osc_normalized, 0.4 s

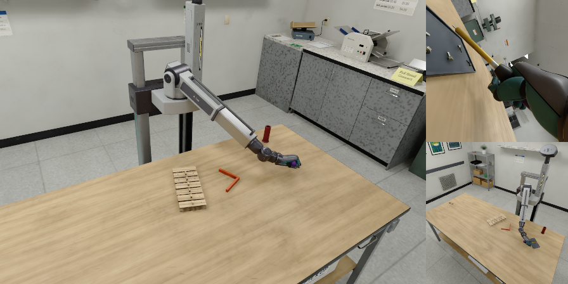R 769 421 794, 59 38 -71, 11 83 54, 0, tips 34 65 101, 19 32 74, 5 29 74, -9 26 68, -20 28 67. Base. Camera 1591 -749 1815, -69 47 -55, 53 85 6

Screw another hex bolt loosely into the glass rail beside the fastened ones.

[-0.092, -0.279, 0.303, -0.096, 0.087, 0.033, 1.00, 0.000, 0.000, 0.000, 0.000, 0.000, 0.000, 0.000, 0.000, 0.000, 0.000, 0.000, 0.000, 0.000, 0.000, 0.000, 0.000, 0.000, 0.000]
